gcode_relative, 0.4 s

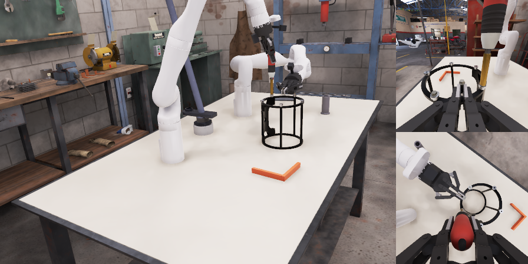R 334 76 367, 22 17 -96, 60 -80 0, 31. L 379 122 211, 4 -99 -15, -100 -4 0, 4. Camera 917 -1345 588, -54 77 -34, 83 55 -8

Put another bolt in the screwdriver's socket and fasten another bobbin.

T1 G91 G1 X0.0 Y0.0 Z0.0 A0.0 B0.0 C0.0 S1.3
T2 G91 G1 X-0.3 Y0.0 Z-5.9 A0.0 B0.0 C0.0 S0.0
